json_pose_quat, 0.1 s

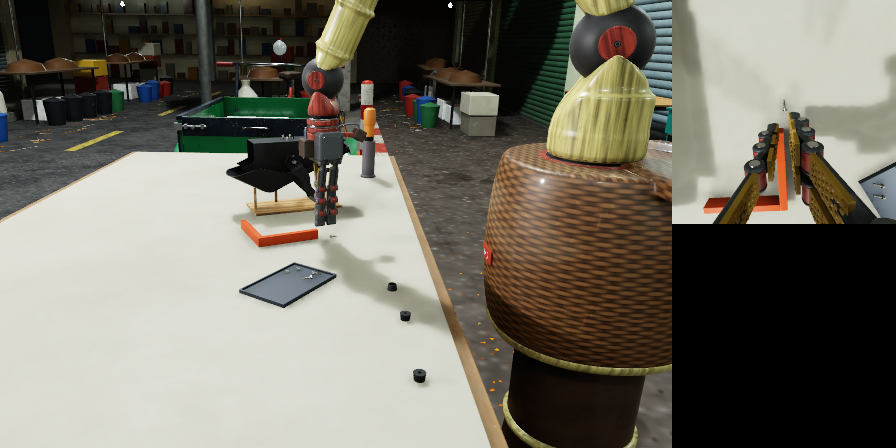R 516 -138 53, -1 0 -100, -44 90 0, 12. Base. Camera 467 969 400, 2 -95 -31, -100 -2 1
{"arm": {"position": [0.516, -0.138, 0.053], "rotation": [0.004, 0.226, -0.974, -0.001], "gripper": 0.012}, "base": [0.000, 0.000, 0.000]}

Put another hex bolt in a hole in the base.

{"arm": {"position": [0.501, -0.145, 0.038], "rotation": [0.000, 0.260, -0.966, 0.000]}}
